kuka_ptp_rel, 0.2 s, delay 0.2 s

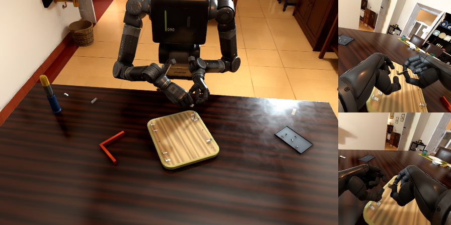R joints 32 14 -38 105 51 -62 12, 432 78 153, -11 51 -85, 73 62 28, 0, tips 17 39 106, 19 51 108, 7 45 63, -10 43 56, -22 42 51. L joints -6 16 -39 129 -48 -63 121, 411 95 147, 77 -47 -44, -57 -82 -11, 13, tips 17 -27 106, 18 -67 108, 6 -43 74, -10 -40 66, -22 -39 59. Torso joints 307. Base. Camera 1337 80 943, -73 -8 -68, -10 100 -1

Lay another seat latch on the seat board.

R: PTP_REL {A1 0.13, A2 0.07, A3 0.01, A4 -0.25, A5 0.44, A6 0.05, A7 -0.42}
R: SET_index({index_x -0.3, index_y -1.0, index_z -0.7})
L: PTP_REL {A1 0.12, A2 0.23, A3 0.01, A4 -0.03, A5 0.26, A6 0.10, A7 -0.19}
